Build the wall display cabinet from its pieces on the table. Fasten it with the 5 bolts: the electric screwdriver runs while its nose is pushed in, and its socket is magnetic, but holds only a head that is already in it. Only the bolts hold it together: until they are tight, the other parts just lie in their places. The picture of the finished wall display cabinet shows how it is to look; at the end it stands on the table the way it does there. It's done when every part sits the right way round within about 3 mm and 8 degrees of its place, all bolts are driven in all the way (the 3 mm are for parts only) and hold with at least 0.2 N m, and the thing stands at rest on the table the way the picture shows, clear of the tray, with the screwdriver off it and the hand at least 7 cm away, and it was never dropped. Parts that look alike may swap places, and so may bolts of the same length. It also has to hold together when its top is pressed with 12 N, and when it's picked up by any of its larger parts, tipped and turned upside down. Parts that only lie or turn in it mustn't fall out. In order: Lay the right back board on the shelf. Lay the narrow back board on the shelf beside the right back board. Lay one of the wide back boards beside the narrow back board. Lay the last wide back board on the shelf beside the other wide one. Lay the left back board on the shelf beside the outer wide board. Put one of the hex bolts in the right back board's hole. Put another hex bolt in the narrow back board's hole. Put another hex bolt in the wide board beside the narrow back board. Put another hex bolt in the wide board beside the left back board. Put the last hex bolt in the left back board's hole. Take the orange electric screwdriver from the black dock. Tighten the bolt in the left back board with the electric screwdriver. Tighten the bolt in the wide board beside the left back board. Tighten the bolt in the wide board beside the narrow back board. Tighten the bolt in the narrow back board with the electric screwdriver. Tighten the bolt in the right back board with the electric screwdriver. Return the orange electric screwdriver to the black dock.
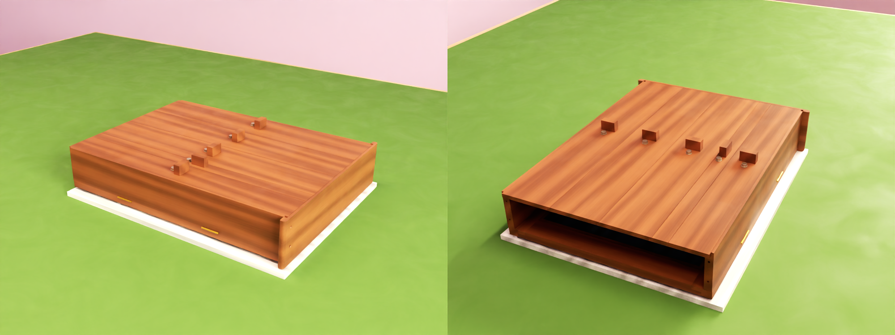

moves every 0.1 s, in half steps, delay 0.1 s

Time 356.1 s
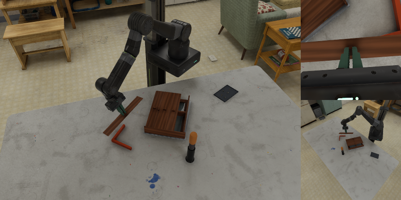C545 R457766495534594496433522430007e488644539

R591480508526574502500
R590482506526574502500
R592486507525574500500
R592490507523576501500
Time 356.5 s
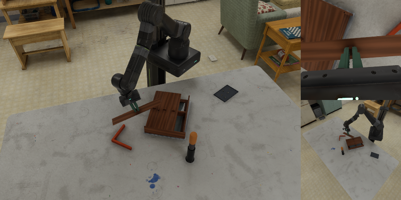C545 R477762496531595497406530482007e501633540

R593490509523576501500
R592490510523576501500
R591492508522576502500
R592494507521574500500
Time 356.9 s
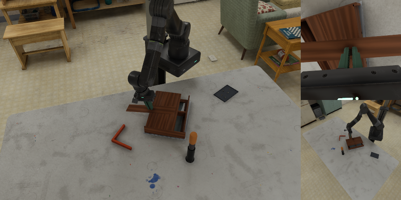C545 R495760498528596497410527534007e514626540

R593498509519574501500
R592500510519576501500
R589500509519576501500
R588502507516574500500
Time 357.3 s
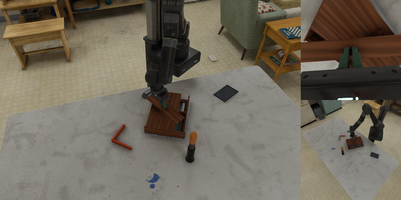C545 R515760499525597497443517581007e527621540

R589506509514572501500
R584510509514570501500
R567514507511558499500
R546520505508540498500
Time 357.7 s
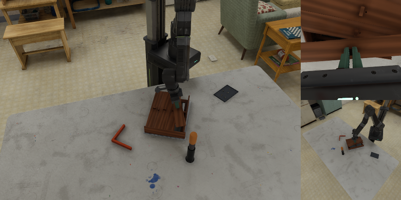C545 R534761501521598496495505600007e541620540

R525520505504522500500
R509514504
R502506504
hold
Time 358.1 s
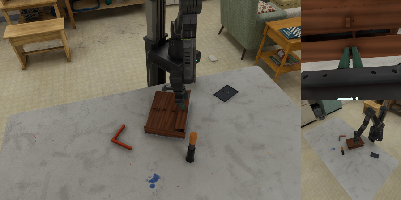C545 R543765502520598496521500598007e545622538

hold
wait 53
R499500503
R496512502499502498500
R496524500
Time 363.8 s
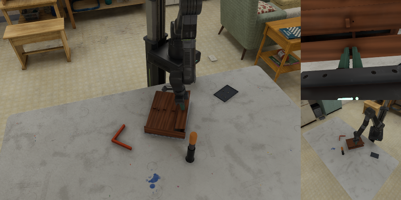C545 R543766502520598496521500598007e545622538

R496526500
R496518502
R497510504
R496504502
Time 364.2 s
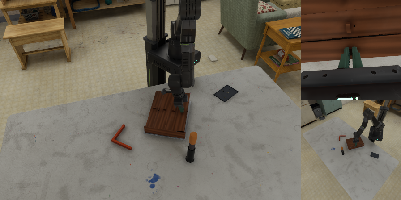C545 R542771501521598496522500598007e544626534

R496502502
R496502502499500503500
R499502503501500511500
R501502502504500516500
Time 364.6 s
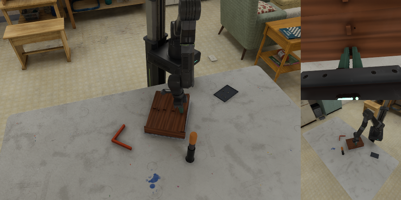C545 R541772501519598495522500598007e544627533

R501504502504500520500
R501504502503500519500
R501504502502500517500
R501504502502500512500
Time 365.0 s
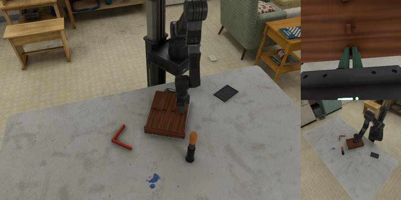C545 R541773501506600499522500598007e551628533

R501502502501500506500
R498502501499500503500
hold
hold
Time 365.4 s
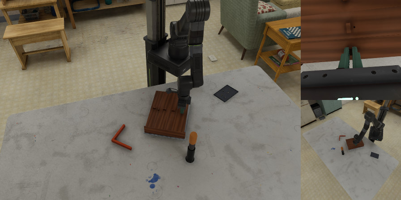C545 R542773501501600500522500598007e554628532

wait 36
R498500501
R498500501500500500515
hold
hold
hold
hold
hold
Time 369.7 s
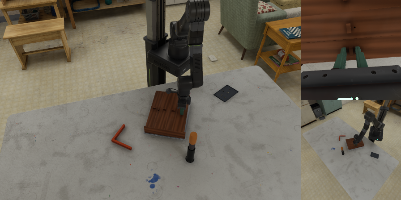C545 R541774501501600500522500598022e553629532

hold
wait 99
R501494502
R502484504
R506472506
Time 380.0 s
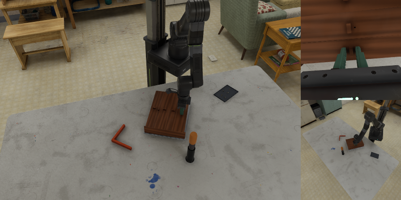C545 R541773501501600500522500598022e554628532

R515460508
R536458512500498500508
R561468520501496502500
R579478528
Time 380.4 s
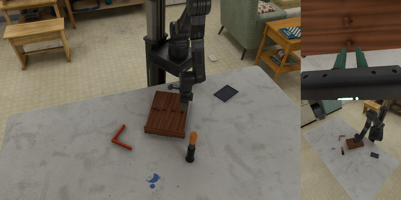C545 R545766503501600500521500598022e556622538

R593488534503498501500
R596494539504496503508
R595498542
R592500544501496502500
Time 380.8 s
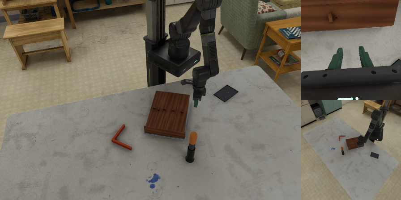C545 R565763509499600502519499598038e569620545

R589504547501494502500
R588508553501496502506
R589510556501496502500
R587510560501496502500
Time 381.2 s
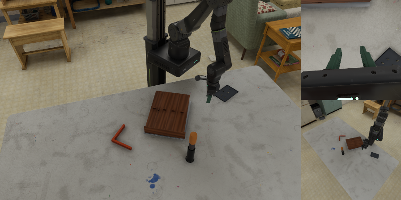C545 R585764519497600502516499599044e584620552

R582512560501496502500
R579516562501496502500
R575520564501496502500
R573522568501494502500
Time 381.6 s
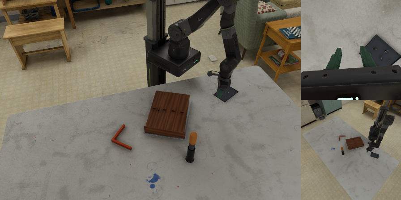C545 R601767530494600502513499599044e598622561

R572524570
R567528570498496501500
R561532567499496503500
R551532557501496502500
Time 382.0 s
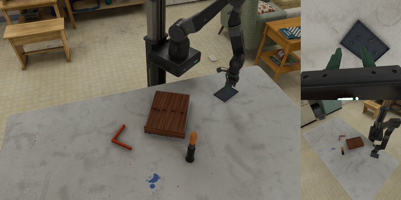C545 R617772545492600502510499600044e612627572

R536534542500498500500
R521530527
R510520510
R501512502
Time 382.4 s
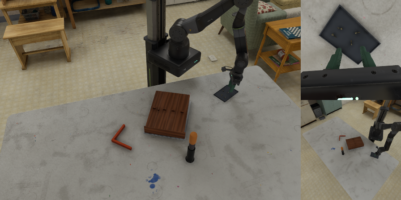C545 R627780556491600501507500600044e622633579

hold
R498500501500498500500
R498498501
R498498501500500500500
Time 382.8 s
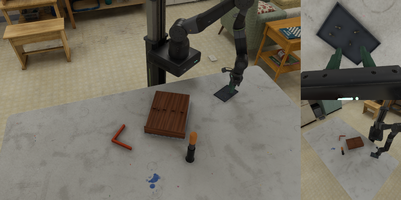C545 R628782557491600501507500600044e623635579

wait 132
R497500499500500500469
R497508499499502498500
R497518499
R496524500500504500500
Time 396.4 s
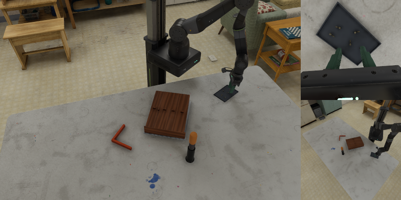C545 R628783557491600501508500600044e623635579

R496528497500504500500
R497522499499502498500
R498514501
R500506500
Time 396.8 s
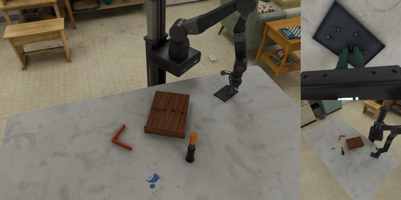C545 R628788556491600501510500600013e626640577

hold
hold
R498500501500500500487
hold
hold
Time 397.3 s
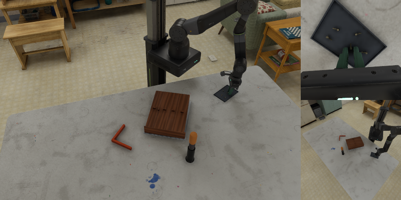C545 R628789556491600501510500600012e627641577

hold
hold
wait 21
R497496499
R497488499
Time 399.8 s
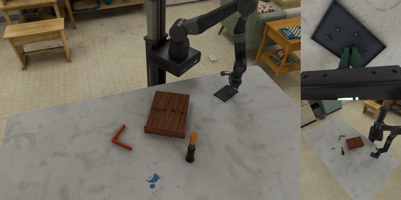C545 R628789557491600501510500600006e627641577

R497478499500498500500
R496466500500492504500
R488460499503480510500
R480464497505462518500
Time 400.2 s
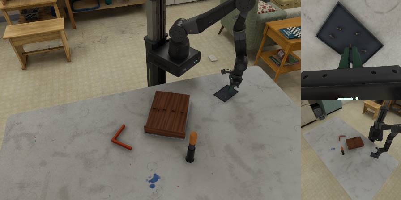C545 R627784556489599501505500600006e624637578

R474470494507448526500
R470476491509438529500
R467480490513432532500
R467484490515434533500
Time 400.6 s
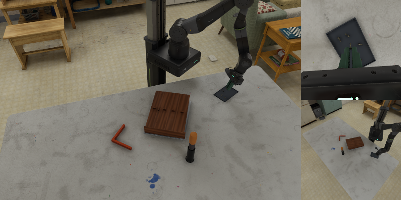C545 R622778555471596498465491593006e623634580

R469484489515436533500
R469484489518434533500
R469484489519434535500
R471484488522436536500
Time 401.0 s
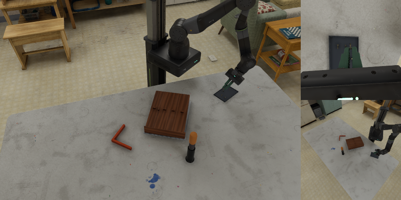C545 R616775553452587492433470568006e626637581

R471482488524436537500
R471484488524438537500
R471484488523440535500
R473484487526440536500
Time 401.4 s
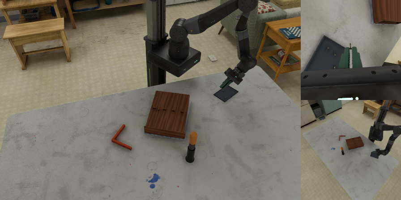C545 R609771550436573477424438517006e629640584

R473484487528440539500
R475484486527442542500
R475486486527442542500
R475486486527444542500
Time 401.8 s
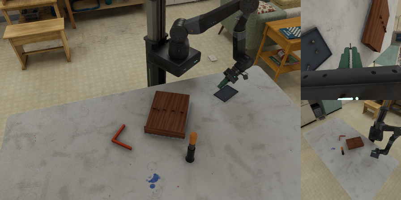C545 R604768547430561463444421477006e632644586

R475486486527446542500
R476488486527446542500
R478490485528446544500
R478490485529446546500
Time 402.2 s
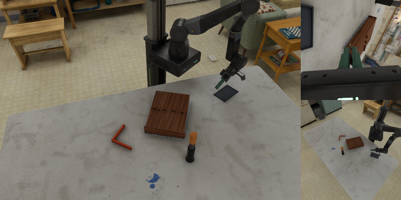C545 R599765543433547442495419441006e635647588

R478490485527446547500
R479490486525446546500
R479492486525448546500
R479494486524448548500
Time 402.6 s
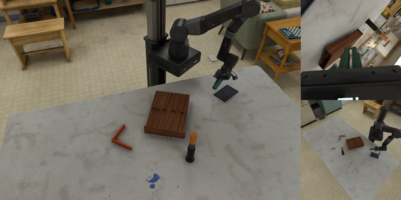C545 R595763540445538426547440435006e636650587

R479494486524446548500
R480496488522444549500
R481498490520448546500
R484498491517454541500
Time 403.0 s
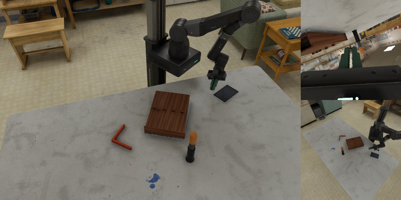C545 R591762537465535413586477455006e635654578

R485498492513462532500
R488500495507474521500
R495500498504486512500
R498500501500494504500
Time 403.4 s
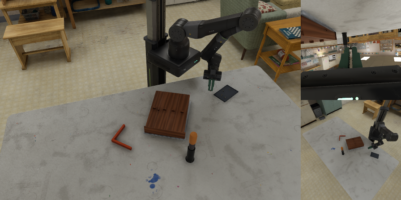C545 R588762536479537409597500477006e631659565

hold
hold
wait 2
B500499500
B497495500
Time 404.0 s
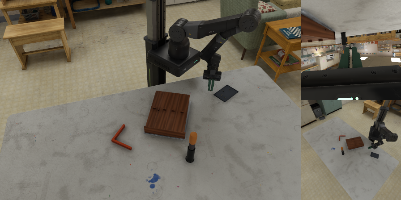C545 R589762536480536409598501479006e631660564

B492487500
B486477500
B480469500
B476461500
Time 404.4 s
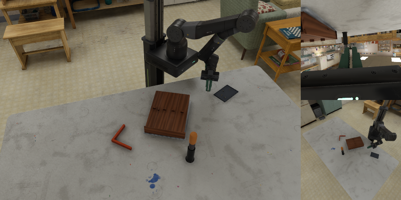C545 R583762534480536409598501479006e625660562

B472455500
B469450500
B467447500
B466444500
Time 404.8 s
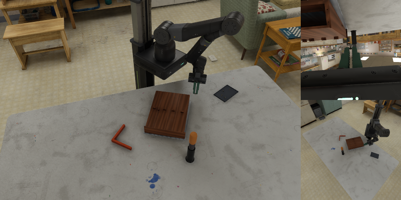C545 R561762529480536409598501479006e603660557

B465443500
B465444500
B466446499
B468450499
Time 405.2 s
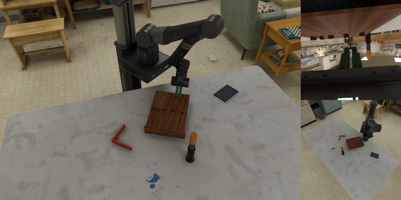C545 R532762521480536409598500479006e575660549

B472455500
B476461500
B480468500
B485475500
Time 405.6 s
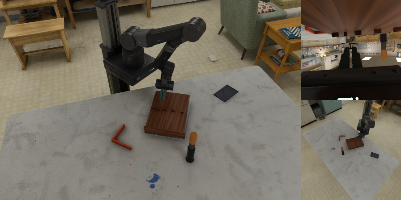C545 R509762515480536409598500479006e552660543

B490484500
hold
hold
hold
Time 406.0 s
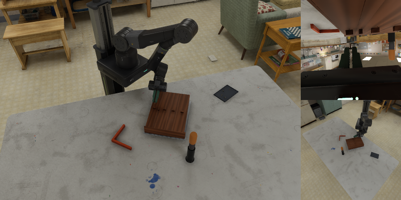C545 R500762513480537409598500479006e544660541

hold
hold
hold
hold
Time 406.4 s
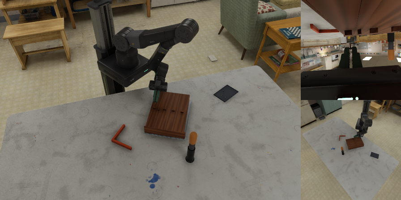C545 R501762513480536409598500478006e544660541

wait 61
R498502501
R497508499
R497514499
R497516499
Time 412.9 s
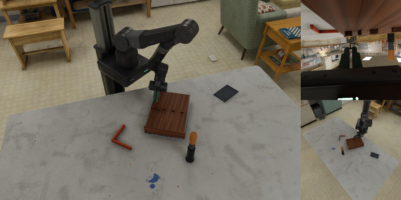C545 R501763513480536409598500478006e544661541

R496518500
R495518498
R496518497
R497516499
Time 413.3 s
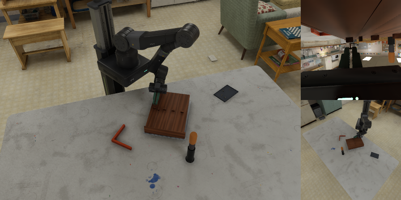C545 R501767513480536409598501479006e545666539

R497512499
R498508501
R498506501
hold
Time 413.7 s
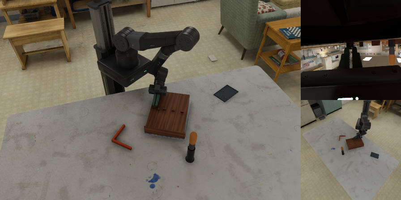C545 R500770512480536409598500478006e546670537

R498502501
hold
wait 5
R498498501
hold
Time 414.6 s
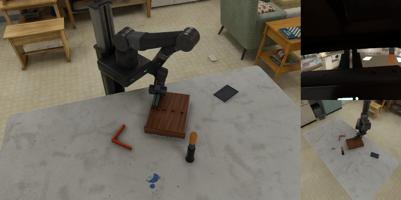C545 R501770512480536409598500479006e546670538

R496496500
R496498500
R498500501
R498502501
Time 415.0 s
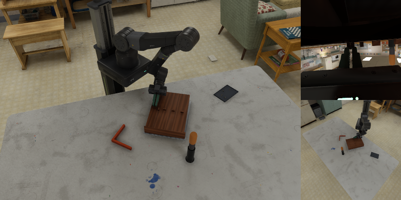C545 R500770512480536409598500478006e545670537

R498502501
hold
hold
hold
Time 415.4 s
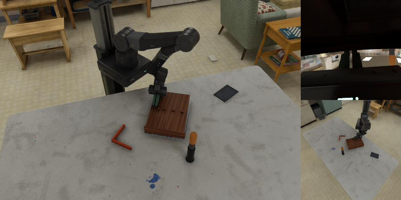C545 R500770512480536409598501478006e546670537

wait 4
R498502501
R498504501
R498504501
R498502501500500500514
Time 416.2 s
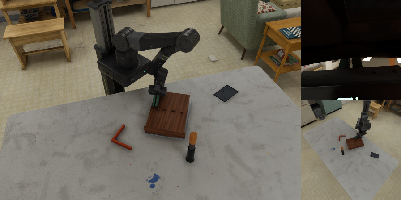C545 R500771512480536409598500478006e546671537

R498502501500500500507
hold
hold
R498498501
